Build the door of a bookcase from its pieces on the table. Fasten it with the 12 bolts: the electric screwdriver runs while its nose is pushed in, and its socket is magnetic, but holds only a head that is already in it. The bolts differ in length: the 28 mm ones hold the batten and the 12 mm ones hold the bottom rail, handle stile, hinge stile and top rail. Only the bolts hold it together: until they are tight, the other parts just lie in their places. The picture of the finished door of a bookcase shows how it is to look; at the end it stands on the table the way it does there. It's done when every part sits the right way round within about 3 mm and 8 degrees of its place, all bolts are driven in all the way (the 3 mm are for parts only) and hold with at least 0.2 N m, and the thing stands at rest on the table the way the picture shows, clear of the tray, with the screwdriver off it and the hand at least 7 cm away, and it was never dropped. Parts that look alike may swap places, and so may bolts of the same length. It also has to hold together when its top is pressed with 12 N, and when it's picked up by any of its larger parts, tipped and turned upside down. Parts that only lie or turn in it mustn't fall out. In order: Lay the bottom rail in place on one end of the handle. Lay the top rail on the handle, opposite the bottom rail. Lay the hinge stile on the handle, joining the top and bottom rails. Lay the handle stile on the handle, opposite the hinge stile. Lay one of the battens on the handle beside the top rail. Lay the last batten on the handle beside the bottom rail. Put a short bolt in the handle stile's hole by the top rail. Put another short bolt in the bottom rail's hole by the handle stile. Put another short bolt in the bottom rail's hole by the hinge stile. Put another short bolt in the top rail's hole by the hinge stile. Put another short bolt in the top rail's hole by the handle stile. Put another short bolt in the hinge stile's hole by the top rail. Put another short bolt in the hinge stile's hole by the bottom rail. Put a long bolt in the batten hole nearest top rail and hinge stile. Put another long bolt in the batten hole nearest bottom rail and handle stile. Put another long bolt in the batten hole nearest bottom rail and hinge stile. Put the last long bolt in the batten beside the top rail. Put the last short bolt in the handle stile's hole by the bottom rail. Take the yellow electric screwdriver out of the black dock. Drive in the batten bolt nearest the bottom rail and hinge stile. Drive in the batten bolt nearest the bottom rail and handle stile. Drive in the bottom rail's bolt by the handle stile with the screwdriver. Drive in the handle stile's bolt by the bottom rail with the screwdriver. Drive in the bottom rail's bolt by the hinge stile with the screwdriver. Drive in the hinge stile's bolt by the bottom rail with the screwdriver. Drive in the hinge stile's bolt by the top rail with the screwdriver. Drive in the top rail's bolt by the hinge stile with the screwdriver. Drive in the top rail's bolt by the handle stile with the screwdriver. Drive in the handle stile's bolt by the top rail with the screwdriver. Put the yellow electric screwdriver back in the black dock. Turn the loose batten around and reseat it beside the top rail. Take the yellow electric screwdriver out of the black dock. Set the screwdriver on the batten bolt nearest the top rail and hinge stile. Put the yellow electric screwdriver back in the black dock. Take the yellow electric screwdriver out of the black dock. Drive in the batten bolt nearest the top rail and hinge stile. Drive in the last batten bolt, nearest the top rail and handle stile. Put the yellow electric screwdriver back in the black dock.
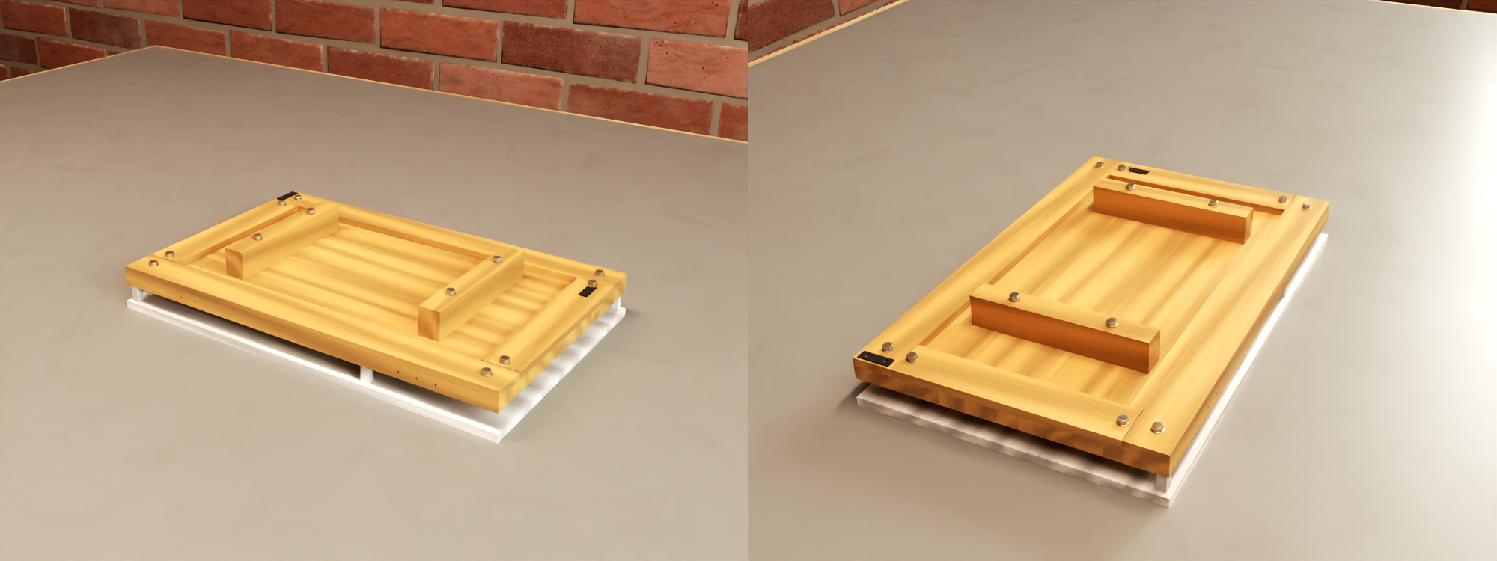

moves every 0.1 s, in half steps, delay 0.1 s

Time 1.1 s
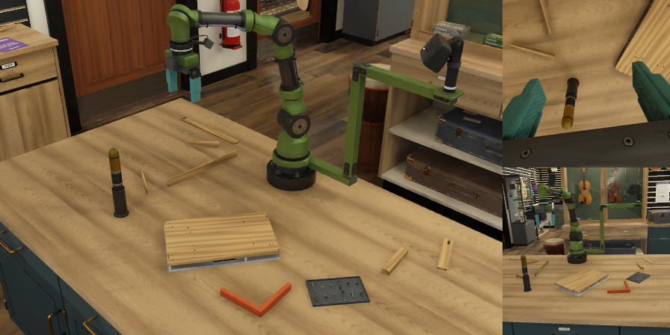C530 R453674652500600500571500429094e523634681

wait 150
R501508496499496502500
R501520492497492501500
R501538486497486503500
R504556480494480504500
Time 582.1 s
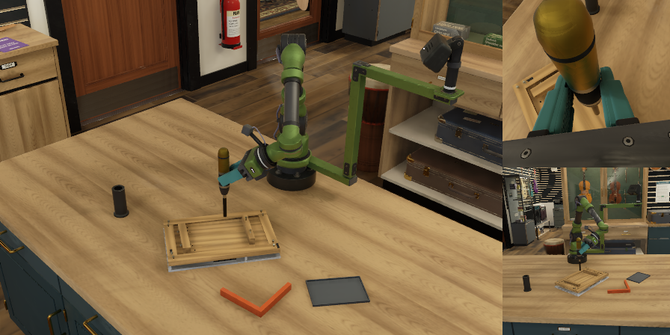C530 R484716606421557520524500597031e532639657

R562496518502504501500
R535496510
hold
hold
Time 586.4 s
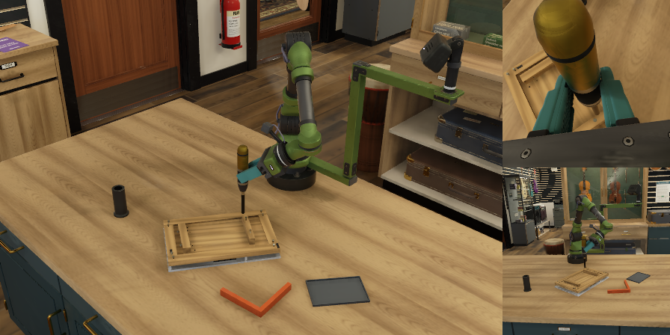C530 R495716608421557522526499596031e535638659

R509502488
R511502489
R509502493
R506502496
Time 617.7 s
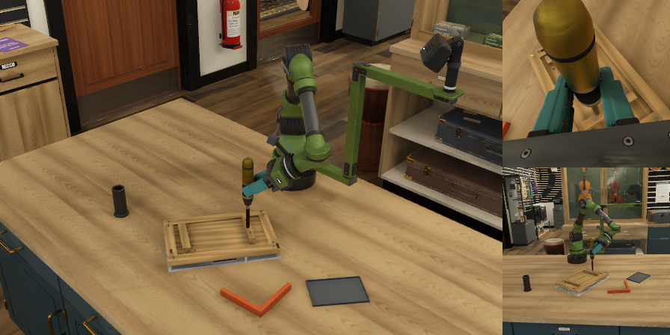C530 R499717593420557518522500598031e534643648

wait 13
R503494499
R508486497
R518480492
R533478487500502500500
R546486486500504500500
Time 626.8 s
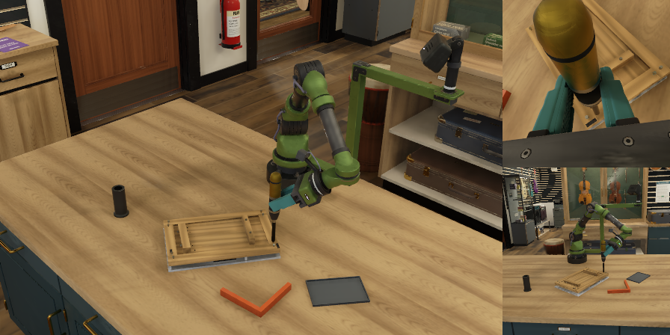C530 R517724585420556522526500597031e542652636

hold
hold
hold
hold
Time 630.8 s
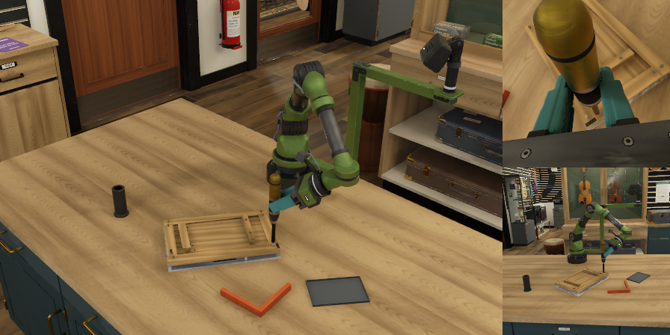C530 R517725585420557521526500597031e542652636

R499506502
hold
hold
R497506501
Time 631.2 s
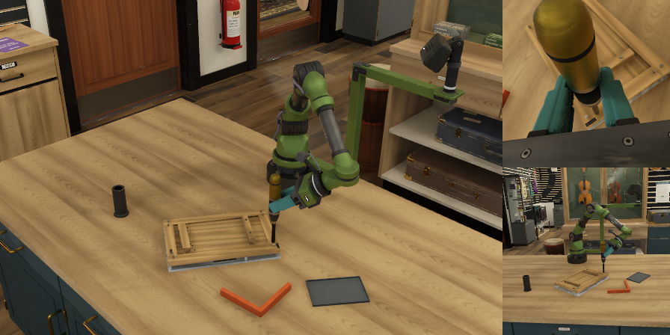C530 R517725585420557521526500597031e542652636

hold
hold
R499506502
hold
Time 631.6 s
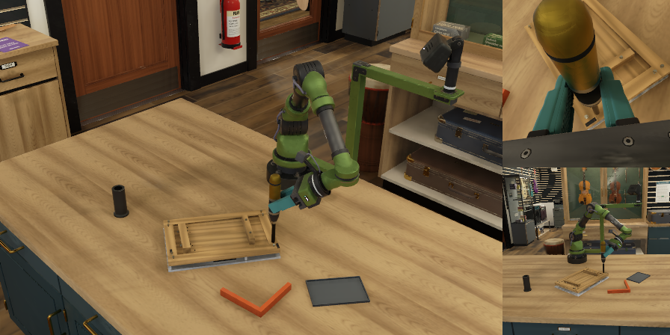C530 R517725585420557521526500597031e541652636

hold
hold
R497508501
hold
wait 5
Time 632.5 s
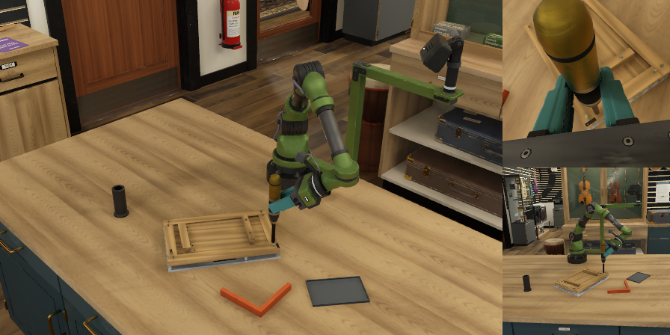C530 R517725585421557521526500597031e541652636

hold
hold
hold
hold
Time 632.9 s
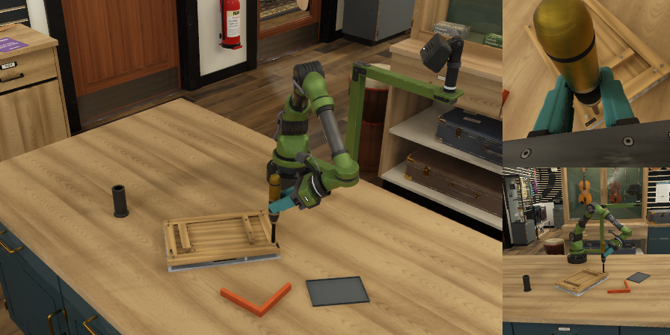C530 R517725585421557521526500597031e541652636

R499504502
R497498501500498500500
R497496501501496498500
R497498501501494498500
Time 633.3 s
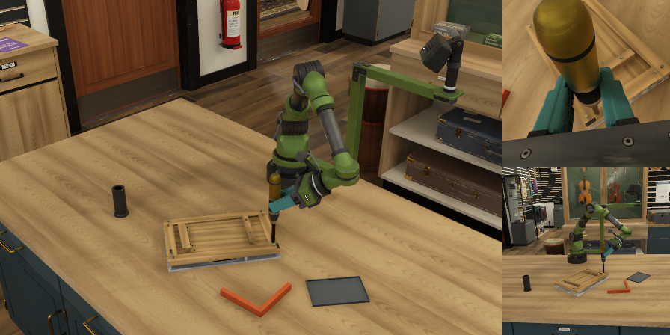C530 R517724585420557520525500597031e542652636

R500498500500494500500
R500496500500496500500
R500494500500496500500
R500492500
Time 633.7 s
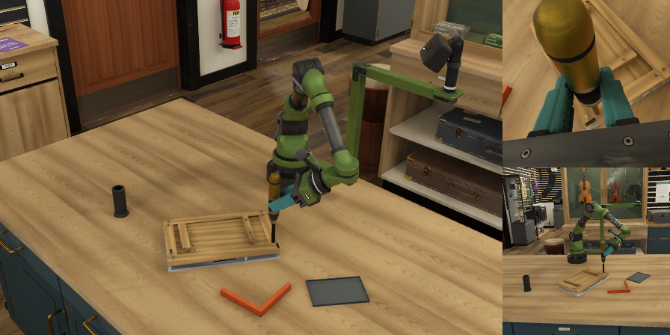C530 R517724585420557517521500598031e541650638

R500492500
R500494500502504501500
R500492500
R500490500
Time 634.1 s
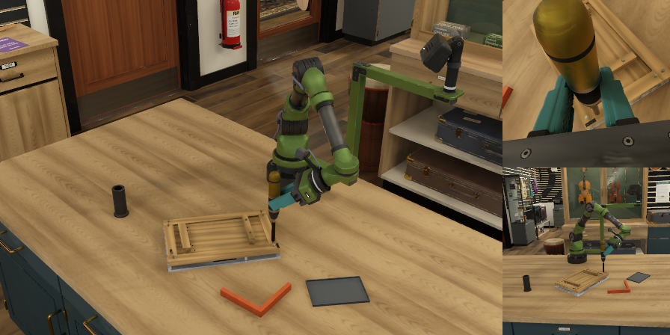C530 R517723585420557518522499598031e541650638

R501486498
R501484498
R496488494
R492494488499498502500
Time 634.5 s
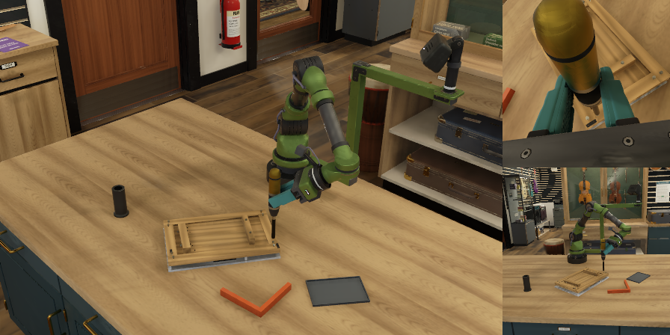C530 R517720585420557518522499598031e541649639

R493498486
R494498489
hold
R499500497
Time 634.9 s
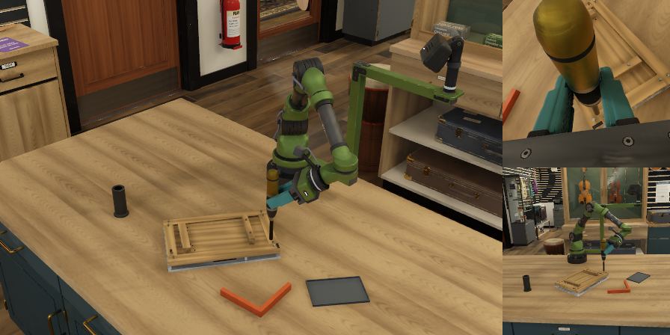C530 R515720583420557518521500598031e541650638

hold
hold
hold
hold
hold
hold
R500498500
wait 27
R503500497
R506500496
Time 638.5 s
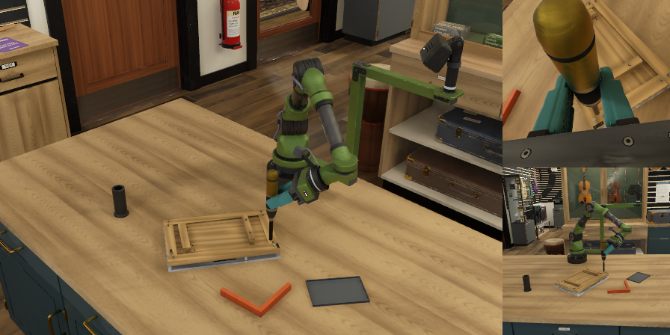C530 R515720582420557518521500598031e541650638

R509502493
R511504489
R508504490
R505504493
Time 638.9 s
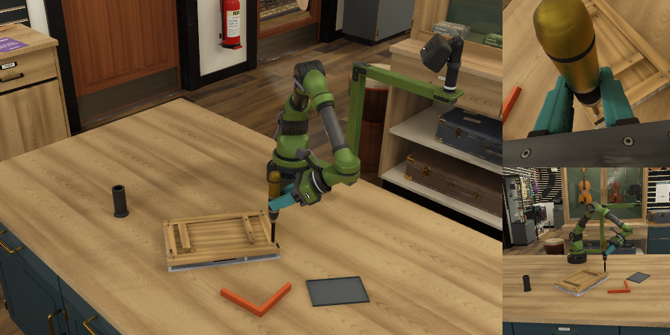C530 R517721581420557518521500598031e542652636

hold
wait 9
R502500501
R502502501
R502504501
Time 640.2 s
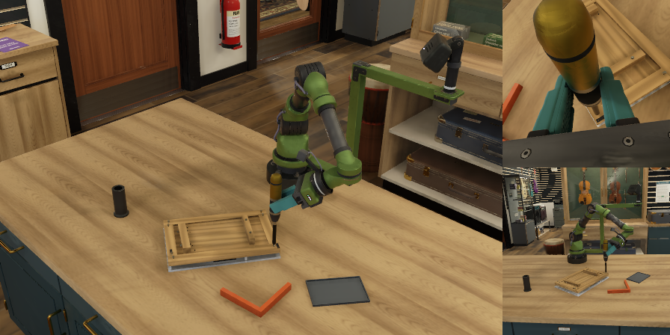C530 R517722580420557518521500598031e543652635

R500506500
R500506500
R500508500
R500506500
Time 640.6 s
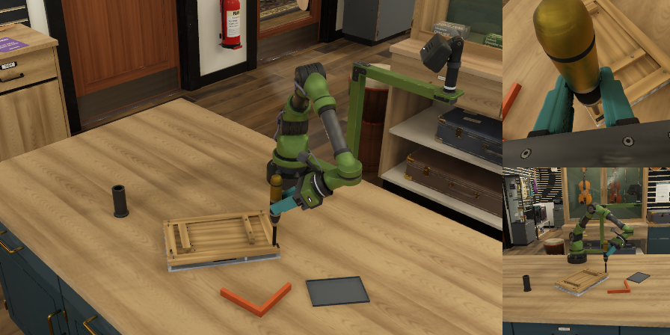C530 R517723580420557518521500598031e543653635

R503506499
hold
R501506498
hold
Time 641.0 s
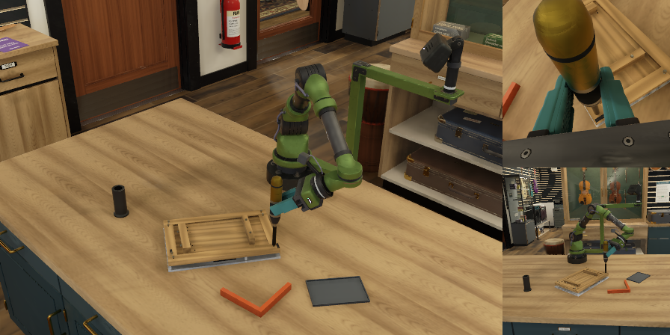C530 R517723580419556518521499598031e543653634

hold
hold
hold
hold
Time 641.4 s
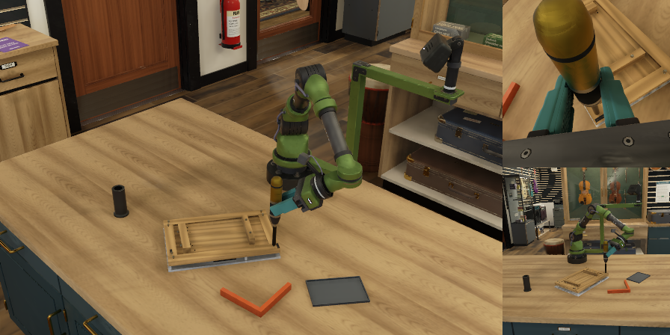C530 R517724580419556518521499598031e543654634

hold
hold
hold
hold
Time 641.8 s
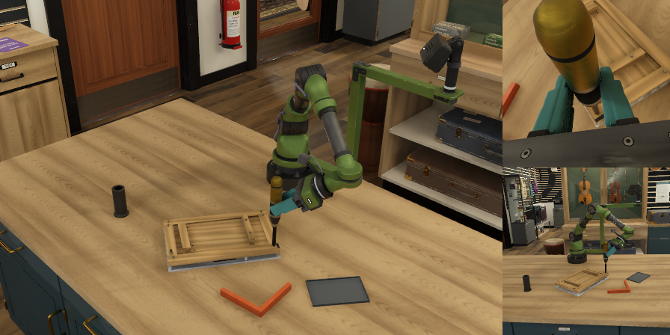C530 R517724580419556518521499598031e543654634

hold
hold
hold
hold
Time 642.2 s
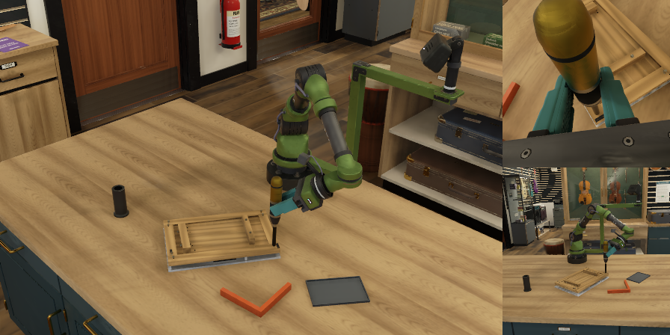C530 R517724580419556518521499598031e543654634

hold
hold
hold
hold
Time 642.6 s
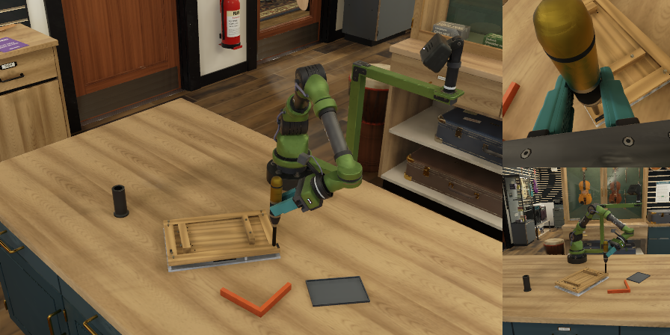C530 R517724580419556518521499598031e543654634

hold
R499504502
hold
R499506502
hold
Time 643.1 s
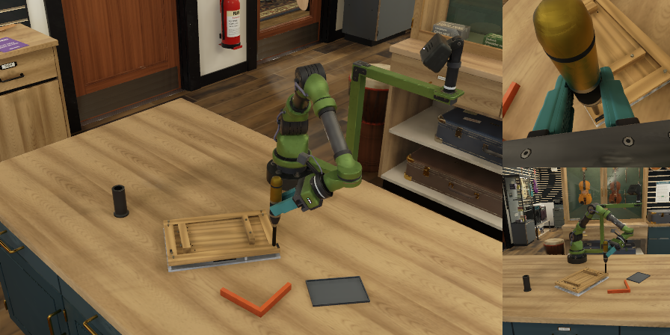C530 R517724580419556518521499598031e543653635

hold
R500506500
hold
R497508501
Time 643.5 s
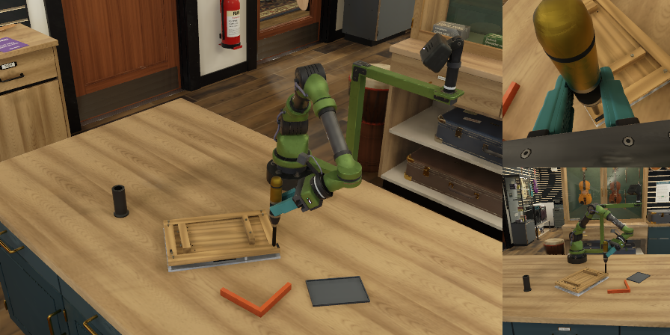C530 R517724580419556518521500598031e543653634

hold
R499506502
hold
R500506500
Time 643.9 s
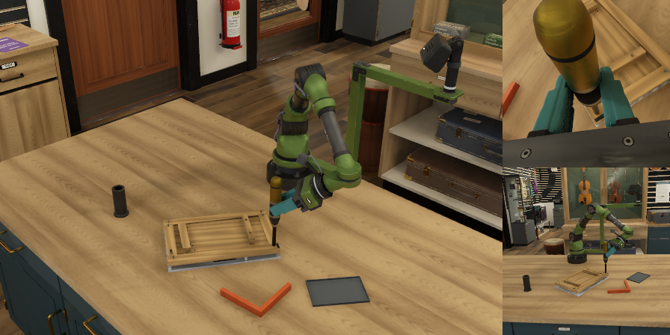C530 R517724580419557518521500598031e542653634

hold
hold
hold
hold
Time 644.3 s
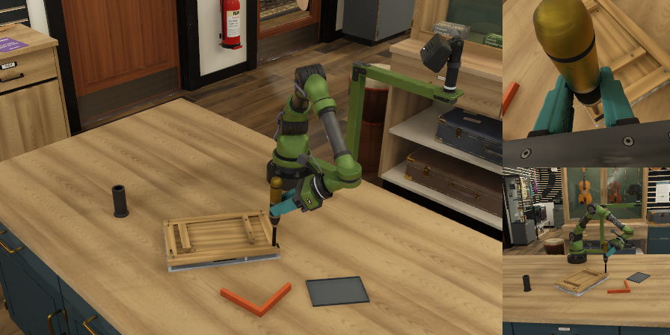C530 R517724580419556518521499598031e543653634

hold
hold
R500506500
hold
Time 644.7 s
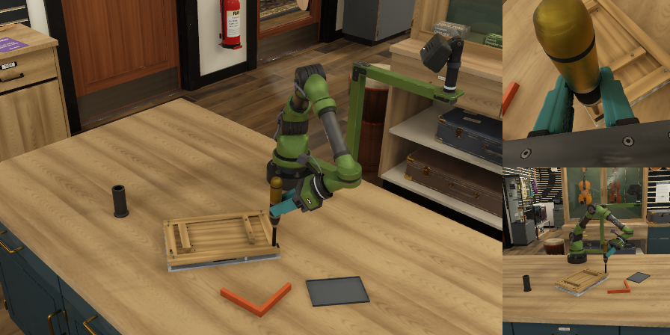C530 R517724580419556518521500598031e543653634

hold
hold
R500506500
hold
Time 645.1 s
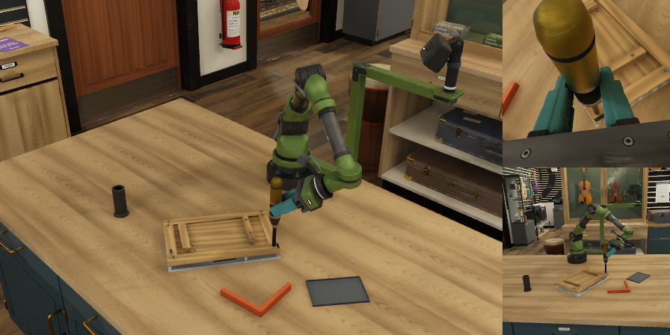C530 R517725580419556518521499598031e543654634

hold
R499506502
hold
hold
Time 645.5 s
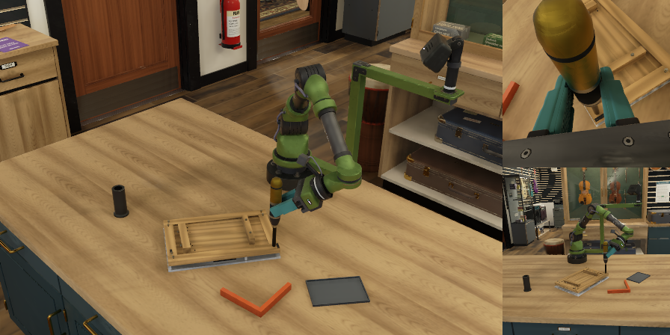C530 R517725580419556518521500598031e543654634

R500506500
hold
hold
R499506502
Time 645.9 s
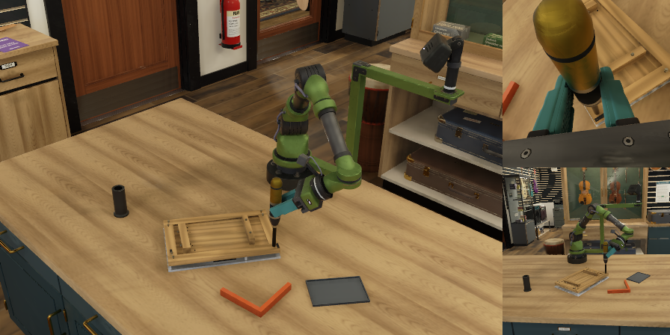C530 R517725580419556518521500598031e543654634

hold
R498506499
hold
R500506500
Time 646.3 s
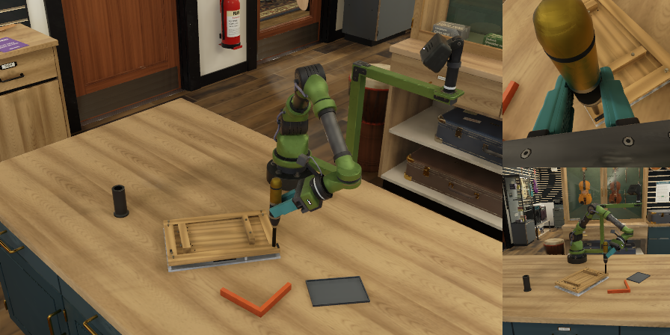C530 R517725580419557518521499598031e543654634

R499506502
hold
hold
hold
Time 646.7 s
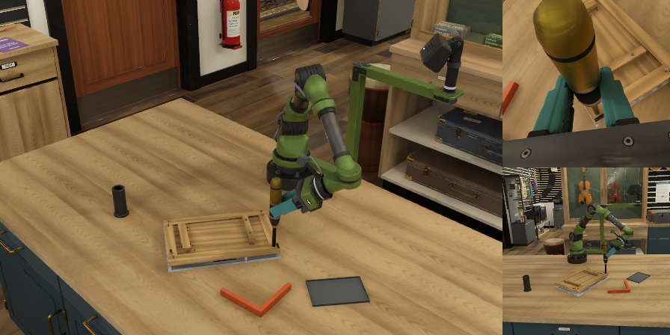C530 R517725580419557518521500598031e542654634

hold
hold
hold
hold
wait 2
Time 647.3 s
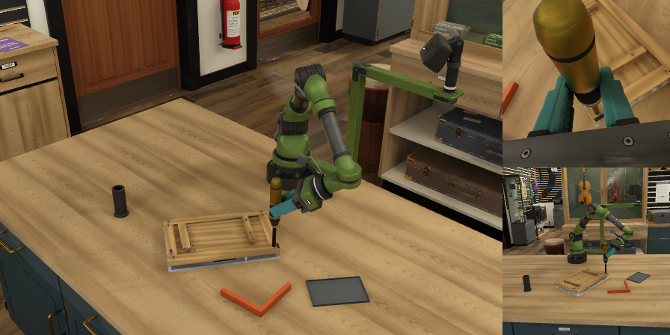C530 R517725580419557518521500598031e542654634

hold
R500502500
R500498500500496500500
R500496500499494497500
R500496500499494497500
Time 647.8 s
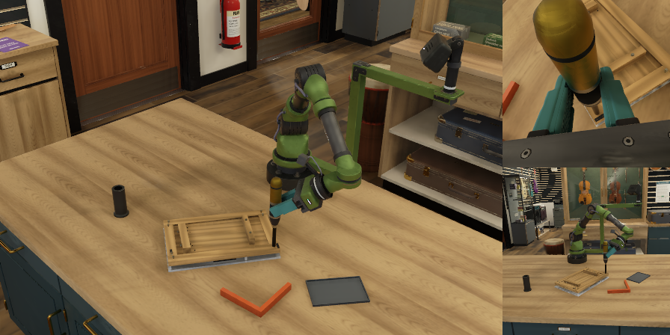C530 R517725580419556517520499598031e543653634

R500496500500496500500
R502494501500496500500
R500492500500496500500
R501492498500496500500
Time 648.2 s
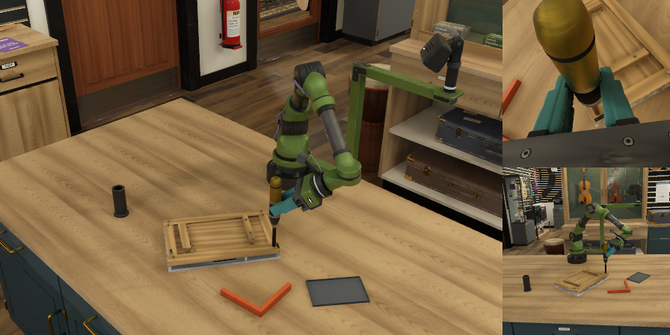C530 R517724580419557514517500599031e542652636

R501494498500500500500
R500494500500504500500
R499492502
R501490503
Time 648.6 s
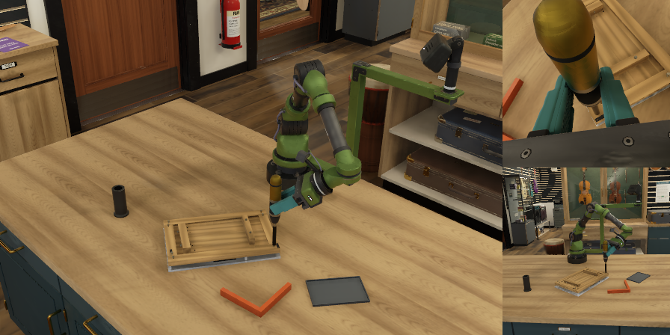C530 R517723580419557514517500599031e542651637

R500490500
R497492501
R493494506
R490498509
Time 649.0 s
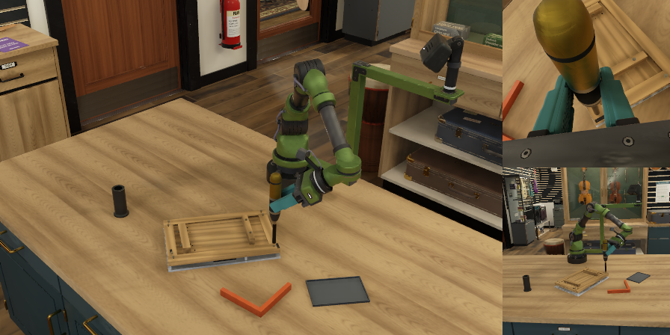C530 R517721581419557514517500599031e542651637

R491498507
R494498504
hold
hold
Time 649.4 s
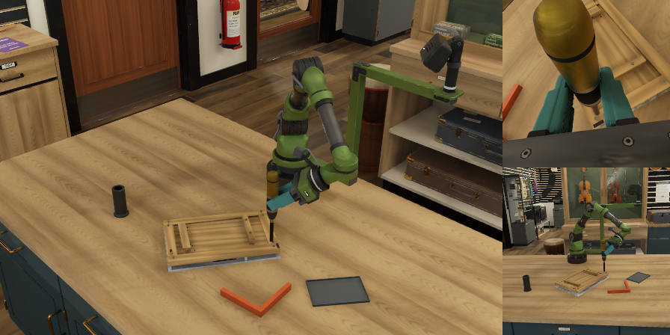C530 R515721582419557514517500599031e541650639

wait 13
R500498506
R498496516
R495494535499502502500
R490492556501504503500e486474535
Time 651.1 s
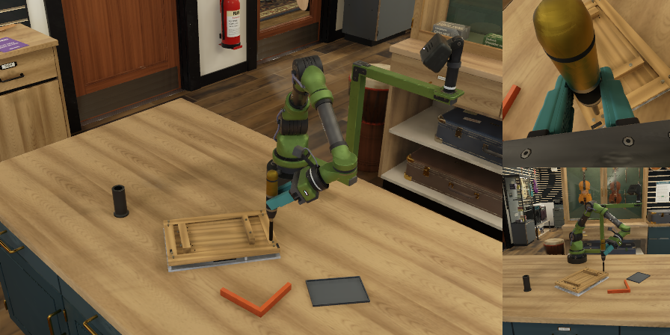C530 R515721584419557514517500599031e541649640

R485492576501504503500
R481492590501506503500
R481494596500508500500
R481498596501508498500
